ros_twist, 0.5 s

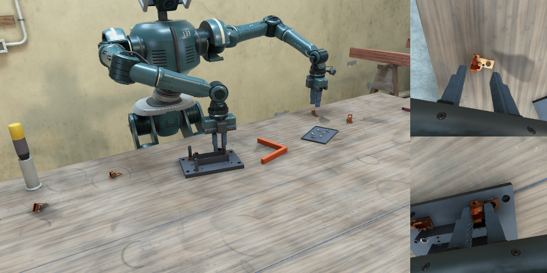R 447 23 36, -1 0 -100, 20 98 0, 18. L 295 594 59, 0 0 -100, 96 -27 0, 36. Base. Camera 1364 -434 529, -84 37 -40, 43 90 -6

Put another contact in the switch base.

right_twist: {linear: {x: 0.001, y: -0.003, z: -0.011}, angular: {x: 0.00, y: 0.00, z: 0.00}}
right_gripper: {position: 0.011}
left_twist: {linear: {x: 0.000, y: 0.000, z: 0.000}, angular: {x: 0.00, y: 0.00, z: 0.00}}
left_gripper: {position: 0.036}
cmd_vel: {linear: {x: 0.000, y: 0.000}, angular: {z: 0.000}}
